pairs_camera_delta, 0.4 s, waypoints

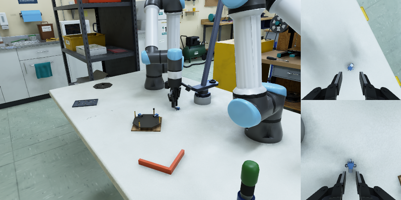R 137 15 1243, 4 92 38, -50 35 -79, 23. L 588 185 603, 5 92 38, 6 38 -92, 41. Camera 1295, -5 -92 -38

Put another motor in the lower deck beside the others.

R: position x=+0 y=+10 z=+5 rotation rx=-0.1 ry=+0.0 rz=+0.0 | L: position x=+0 y=+0 z=+0
